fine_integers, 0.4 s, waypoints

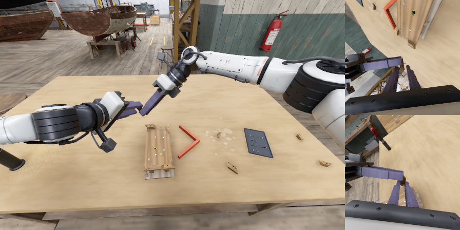R 522 95 935, -18 68 -71, 80 -32 -51, 16. L 527 127 951, 79 -33 -52, -18 68 -71, 27. Base. Camera 153 -3 1259, 73 -2 -68, -3 -100 0
52155,9486,93537,-20739,-11555,-2457,1620,52690,12700,95139,-6380,21326,-7904,2720,0,0,0

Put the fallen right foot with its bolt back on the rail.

51849,9405,93446,-20767,-11723,-2456,1020,49452,13961,96745,-6938,21626,-8468,2020,-1,1,4
